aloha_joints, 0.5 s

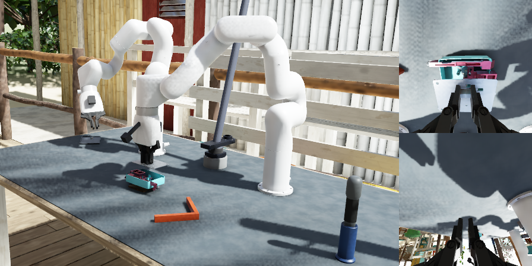R joints -49 -13 -18 148 19 68 42, 231 -537 127, 17 49 -86, -89 45 8, 9. L joints 90 11 -45 127 11 46 39, 385 0 117, 0 0 -100, 2 -100 0, 17. Camera 1287 1016 518, -74 -64 -22, -66 75 4
[1.573, 0.187, -0.793, 2.222, 0.186, 0.797, 0.682, 0.19, -0.851, -0.219, -0.311, 2.588, 0.323, 1.188, 0.737, 0.10]

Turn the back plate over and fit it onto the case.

[1.572, 0.186, -0.794, 2.221, 0.188, 0.798, 0.682, 0.00, -0.875, -0.226, -0.309, 2.590, 0.299, 1.157, 0.843, 0.11]
